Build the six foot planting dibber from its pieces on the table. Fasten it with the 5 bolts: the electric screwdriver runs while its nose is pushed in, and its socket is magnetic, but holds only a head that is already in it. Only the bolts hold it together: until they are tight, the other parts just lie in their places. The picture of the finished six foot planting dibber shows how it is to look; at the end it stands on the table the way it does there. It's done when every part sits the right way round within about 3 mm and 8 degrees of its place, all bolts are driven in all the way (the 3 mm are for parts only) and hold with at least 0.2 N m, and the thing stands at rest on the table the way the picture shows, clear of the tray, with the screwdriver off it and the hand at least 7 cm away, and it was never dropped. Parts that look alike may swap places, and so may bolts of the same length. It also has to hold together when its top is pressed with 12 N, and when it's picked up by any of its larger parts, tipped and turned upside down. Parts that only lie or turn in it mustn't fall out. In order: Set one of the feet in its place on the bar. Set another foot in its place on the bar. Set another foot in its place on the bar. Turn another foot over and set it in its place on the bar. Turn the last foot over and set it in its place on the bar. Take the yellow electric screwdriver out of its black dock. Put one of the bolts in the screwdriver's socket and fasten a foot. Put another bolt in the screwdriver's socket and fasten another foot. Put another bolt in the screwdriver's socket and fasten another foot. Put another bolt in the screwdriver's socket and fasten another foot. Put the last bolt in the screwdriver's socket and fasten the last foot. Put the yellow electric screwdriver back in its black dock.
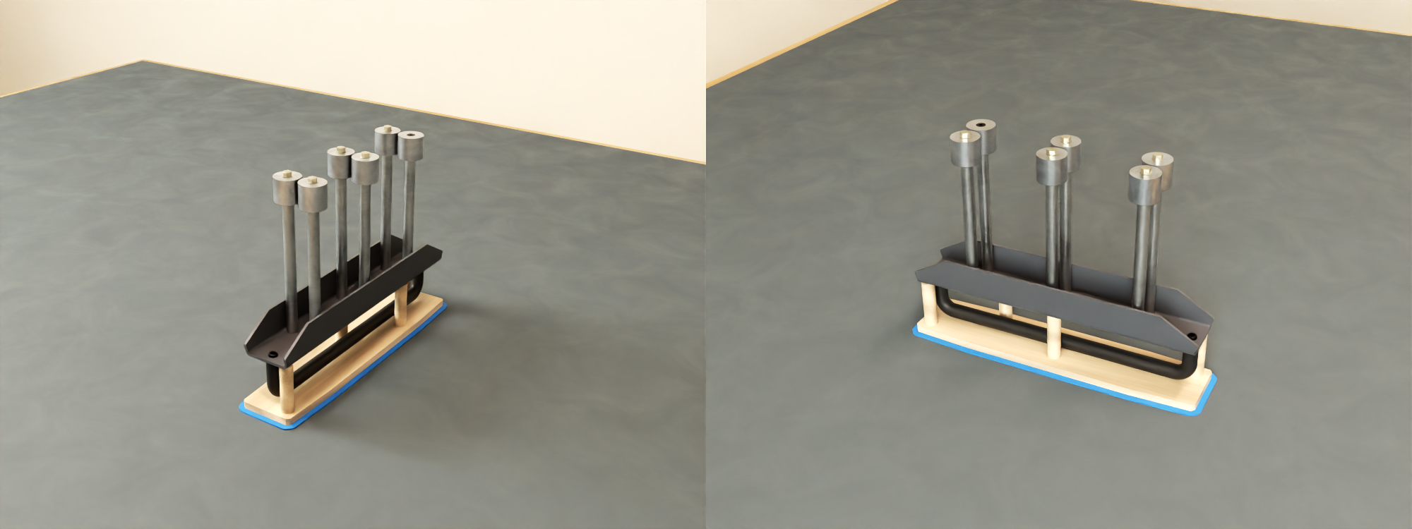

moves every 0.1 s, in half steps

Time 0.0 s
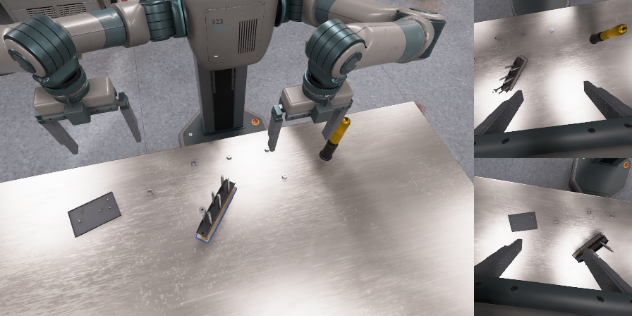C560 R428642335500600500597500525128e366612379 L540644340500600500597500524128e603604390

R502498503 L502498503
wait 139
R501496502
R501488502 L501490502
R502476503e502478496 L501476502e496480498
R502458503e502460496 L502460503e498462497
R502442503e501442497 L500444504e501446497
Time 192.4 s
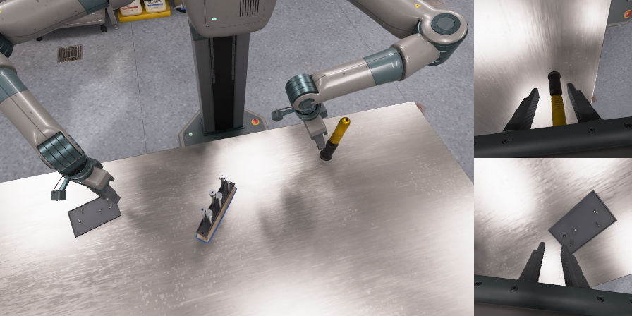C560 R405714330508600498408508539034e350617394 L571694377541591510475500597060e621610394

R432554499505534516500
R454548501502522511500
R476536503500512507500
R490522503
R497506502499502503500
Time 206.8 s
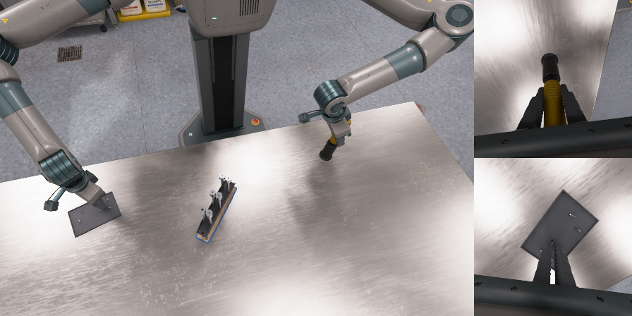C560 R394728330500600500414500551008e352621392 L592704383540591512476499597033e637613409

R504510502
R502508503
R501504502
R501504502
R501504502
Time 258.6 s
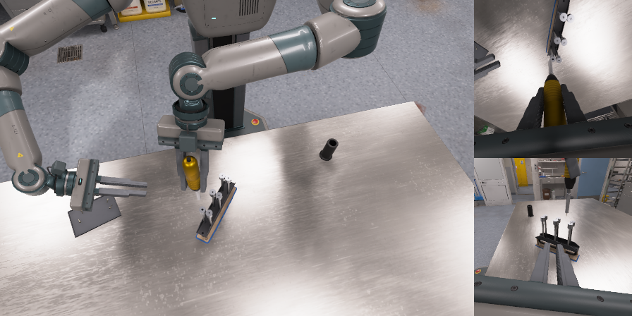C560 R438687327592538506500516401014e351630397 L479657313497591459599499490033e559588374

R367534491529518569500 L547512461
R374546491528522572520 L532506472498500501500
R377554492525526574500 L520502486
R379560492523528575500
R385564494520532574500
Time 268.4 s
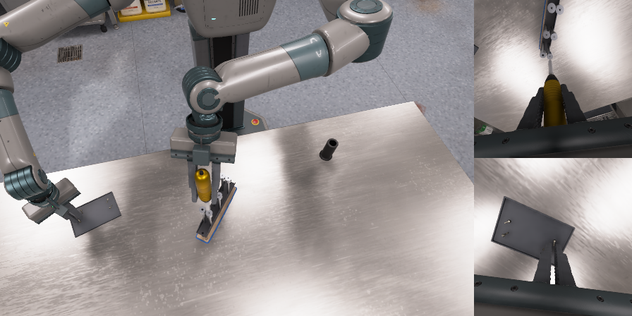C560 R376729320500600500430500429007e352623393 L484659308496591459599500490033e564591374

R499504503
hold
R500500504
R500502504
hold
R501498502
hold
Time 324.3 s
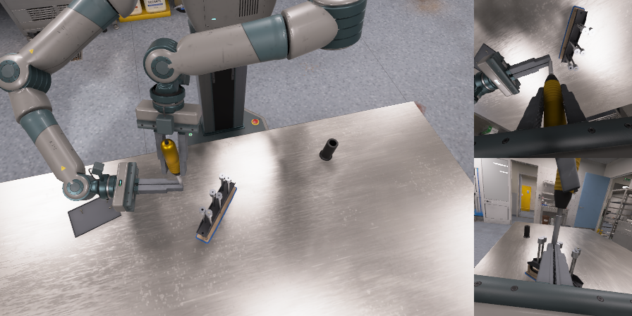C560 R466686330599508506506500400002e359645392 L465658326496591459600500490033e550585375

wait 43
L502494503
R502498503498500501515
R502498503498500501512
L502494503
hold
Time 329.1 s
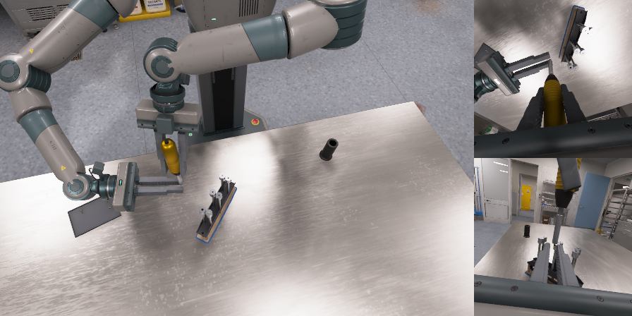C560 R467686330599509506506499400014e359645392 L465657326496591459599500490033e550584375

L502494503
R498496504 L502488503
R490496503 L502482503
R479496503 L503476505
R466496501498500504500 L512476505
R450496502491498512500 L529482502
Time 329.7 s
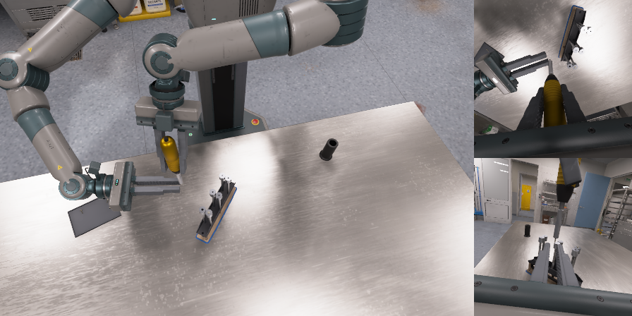C560 R463686330599509506506499400014e358644393 L466655326496591459599500490033e550583375

R430494504481496523500 L553492499
R406494507468494535500 L572504499
R391502509458490546500 L581512499
R385514510453484554500 L577516501
R388530508451480559500 L567516500
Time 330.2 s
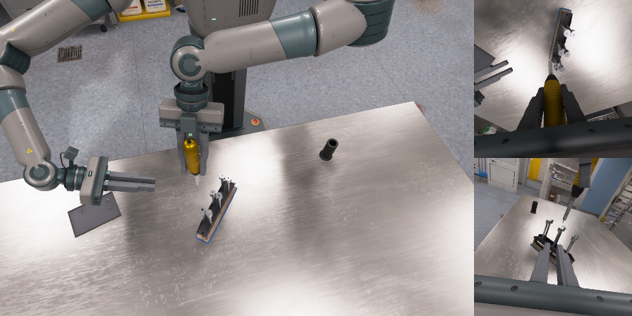C560 R444686331593535506514479403014e350630399 L479656325496591459599500490033e563583375

R396544505452476561500 L556516500
R405554505452472561520 L541514499
R411556506455466561500 L525506499
R417556505458462562500
R420558503463460564500 L504496502
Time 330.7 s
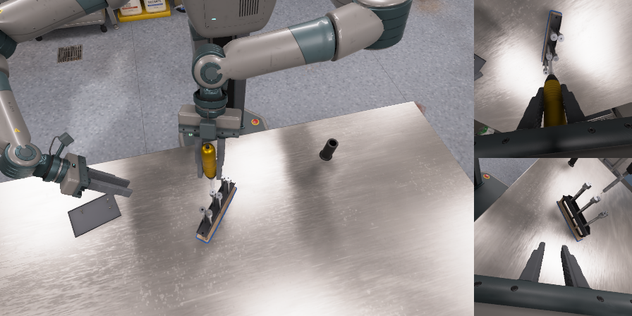C560 R424697332568573505547462421034e346621403 L487659324496591459599500490033e570584375

R424560501466458564500
R428562503470456564500
R426564504474454562500e513504478
R420566506478452562500
R420564506483456559500
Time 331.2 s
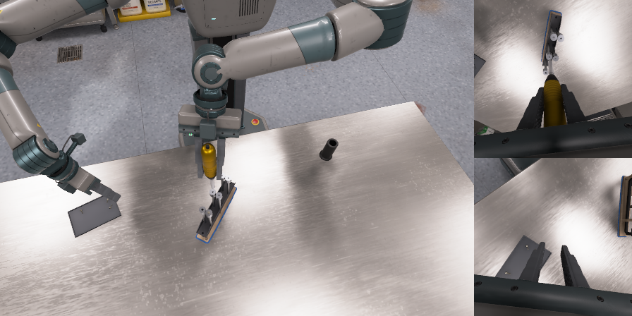C560 R408711332528596502583477450034e347621401 L487659324496591459600500490033e570584375

R429560505489462548500
R445554505494472536500
R464548505496482525500
R479538508497490515500
R492522507
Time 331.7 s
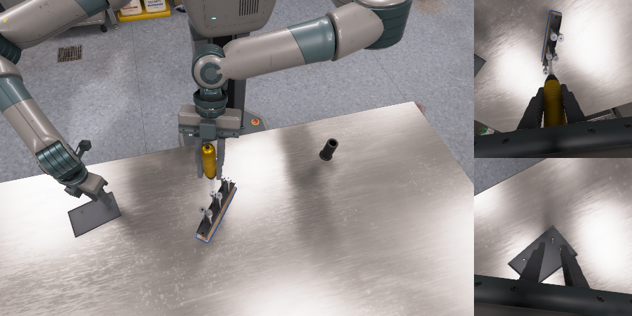C560 R396723333502600500595498468034e349625398 L487659324496591459600500490033e570584375

hold
hold
hold
hold
hold
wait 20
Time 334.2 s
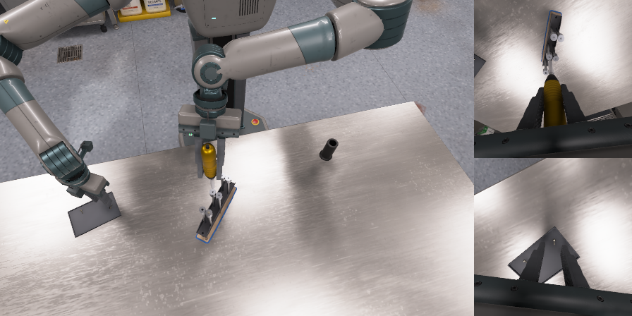C560 R396725333501600499595499469034e349625398 L487659324496591459600500490033e570584375

R501498502500500500477
R501500502500506500500
R503506501501512502500
R503508501501518502500
R503510501500518500500
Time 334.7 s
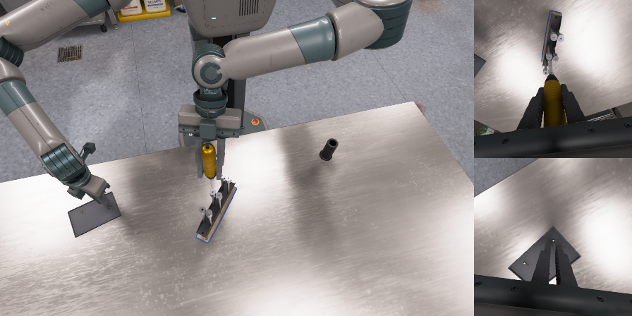C560 R396726333500600500593500462011e350626397 L487659324496591459600500490033e570584375

R501510502
R501512502498506501500
R502510503
R502510503
R502506503500500500500
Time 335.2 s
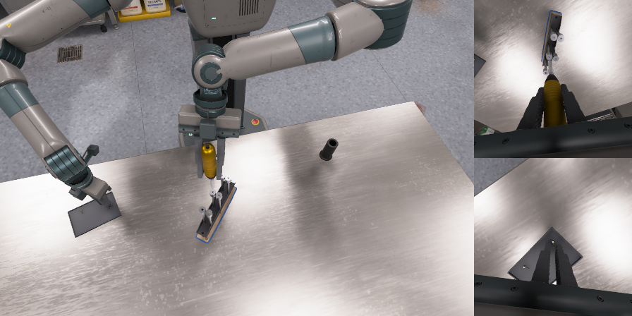C560 R396729333500600499591500459011e350627397 L487659324496591459600500490033e570584375

R500506504
R499504503
R501504502
hold
R504502502
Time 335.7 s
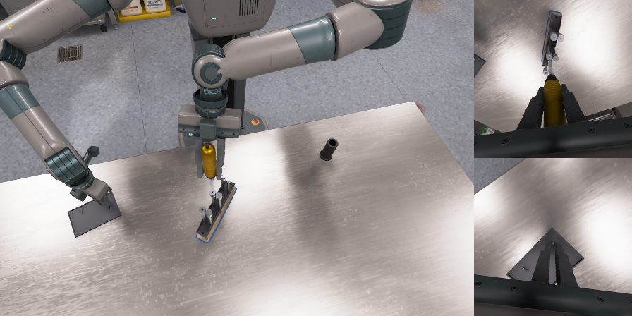C560 R396730333500600500591500459011e351628397 L487659324496591459600500490033e570584375

hold
R501502502
R501498502
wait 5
R501498502500500500497
hold
hold
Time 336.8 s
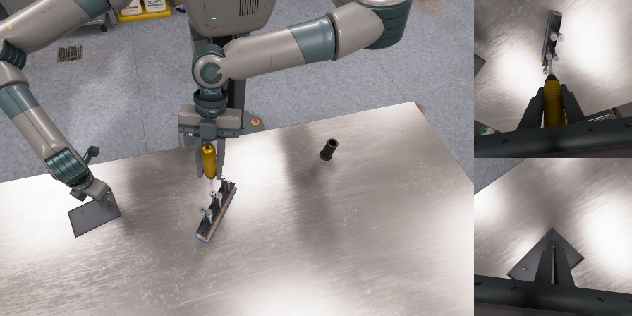C560 R396730333500600500591500459005e351628397 L487659324496591459599500490033e570584375

hold
hold
R503496505
R504496507
R503496510
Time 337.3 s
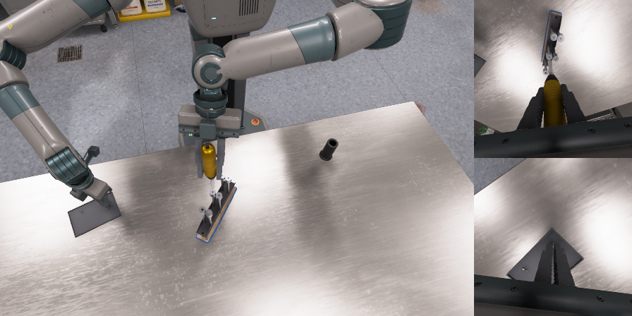C560 R396730333500600500591500459005e351628397 L487659324496591459600500490033e570584375

R503496510
hold
R502496503500500500495
hold
hold
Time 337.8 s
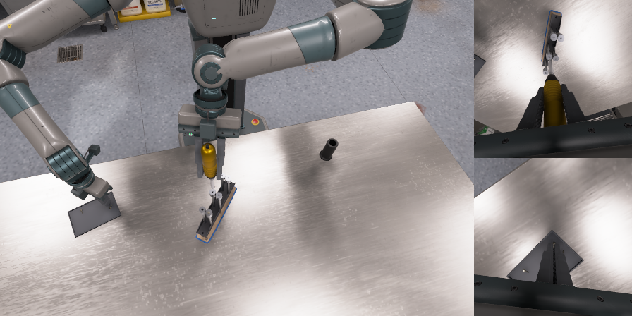C560 R397730334500600500591500459002e350627397 L487659324496591459600500490033e570584375

hold
hold
hold
hold
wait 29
L502498503
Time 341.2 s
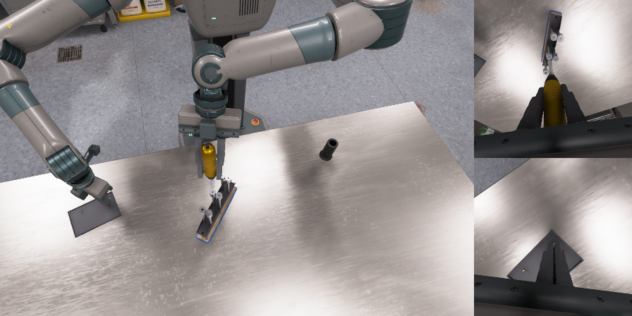C560 R397730334500600500591500459002e350627397 L487659324496591459600500490033e570584375

L502502503
L501506502
L501510502
L501512502
L499512503
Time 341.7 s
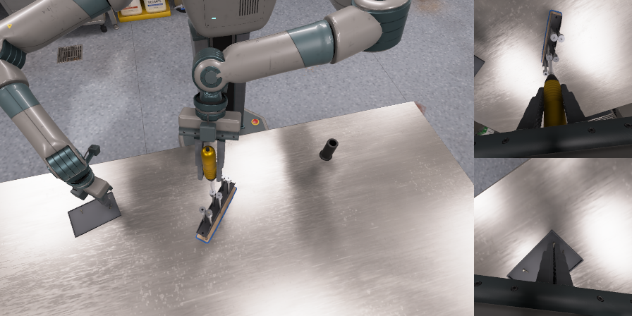C560 R397730334500600500591500459002e350627397 L487662324496591459599500490033e570585375

L499510503
L499508503
hold
L502500503
L502498503
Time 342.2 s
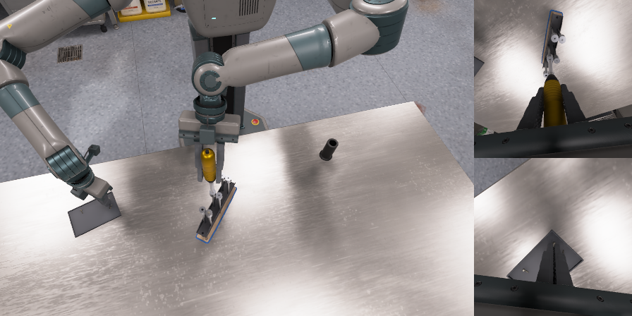C560 R397730334500600500591500459002e350627397 L486664324496591459599500490033e570587375

L503500505
L505500504
L504500502
L504500502
L502500503
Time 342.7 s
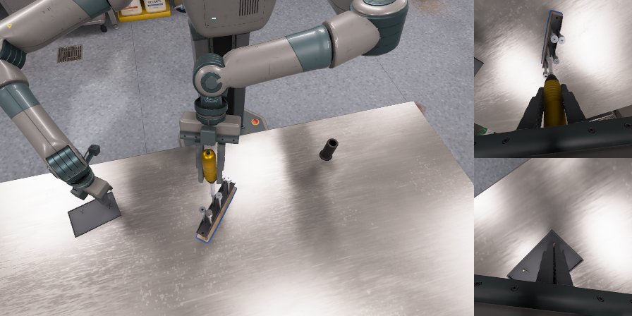C560 R397730334500600500591500459002e350627397 L487664324496591459599500490033e570587375

L500500504
L500500504
L500500504
L502500503
L503500505
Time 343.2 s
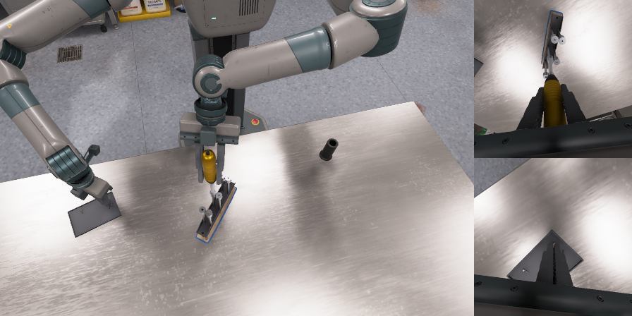C560 R397730334500600500591500459002e350627397 L487665324496591459600500490033e570588375

hold
L502496503
hold
hold
hold
hold
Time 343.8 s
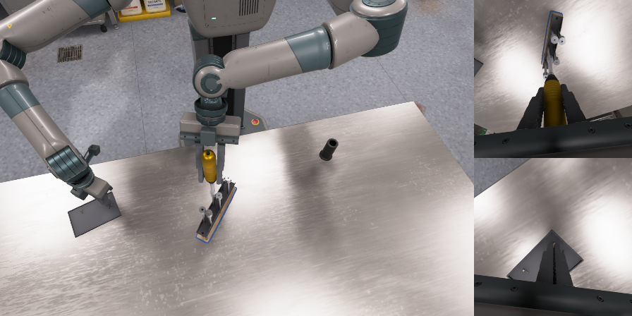C560 R397730334500600500591500459002e350628397 L487665324496591459599500490033e570588375

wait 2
L502496503
L504496502
L504498502
hold
L503500505
L501500506
hold
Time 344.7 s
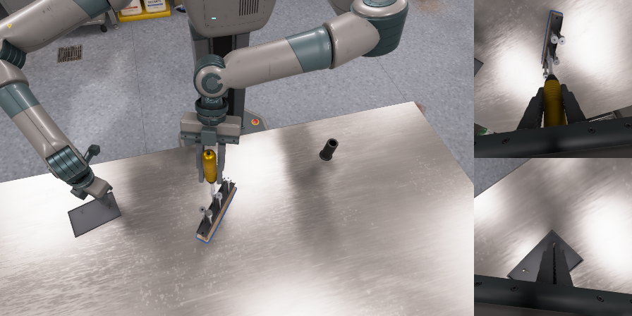C560 R397730334500600500591500459002e350627397 L487665324496591459600500490033e570588375

L499500505
L498498504
L498498501
hold
L502498499
